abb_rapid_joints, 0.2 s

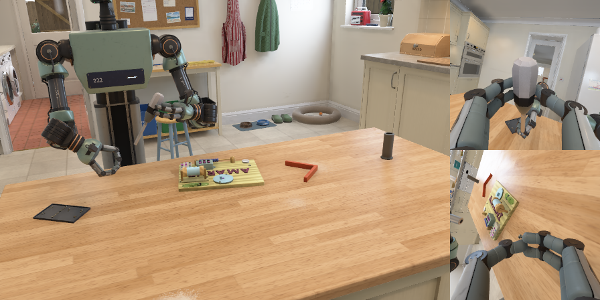R joints 16 -1 97 49 -100 79, 513 -51 104, 9 76 -64, 48 -59 -65, 0, tips 0 -5 128, 12 5 130, -12 4 130. L joints 2 15 108 115 -60 24, 500 94 298, 34 -89 28, -94 -31 17, 27, tips 0 22 144, 12 -23 146, -12 -22 146. Torso joints 672. Base. Camera 1845 -94 617, -89 29 -34, 32 95 -4
T_ROB_R: MoveAbsJ [16.0,-1.4,96.6,49.4,-99.6,78.6], vmax, fine, tool0;
T_ROB_R: g_MoveTo 0.0;
T_ROB_R: Set_thumb [0.0,-5.1,128.2];
T_ROB_R: Set_index [11.5,4.5,129.6];
T_ROB_R: Set_middle [-11.5,4.4,129.6];
T_ROB_L: MoveAbsJ [2.0,15.5,108.5,114.8,-60.3,24.0], vmax, fine, tool0;
T_ROB_L: g_MoveTo 27.1;
T_ROB_L: Set_thumb [0.0,21.6,144.3];
T_ROB_L: Set_index [11.5,-22.7,146.3];
T_ROB_L: Set_middle [-11.5,-22.5,146.4];
Set_torso [671.6];
Set_base [0.0,0.0,0.0];

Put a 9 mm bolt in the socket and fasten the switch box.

T_ROB_R: MoveAbsJ [17.5,-3.0,93.6,53.0,-101.9,69.0], vmax, fine, tool0;
T_ROB_R: Set_thumb [0.0,-3.6,127.3];
T_ROB_R: Set_index [11.5,3.1,129.1];
T_ROB_R: Set_middle [-11.5,2.9,128.9];
T_ROB_L: MoveAbsJ [1.9,15.5,108.6,114.7,-60.3,24.1], vmax, fine, tool0;
T_ROB_L: g_MoveTo 12.5;
T_ROB_L: Set_thumb [0.0,-8.5,129.7];
T_ROB_L: Set_index [11.5,4.1,135.0];
T_ROB_L: Set_middle [-11.5,3.4,135.5];
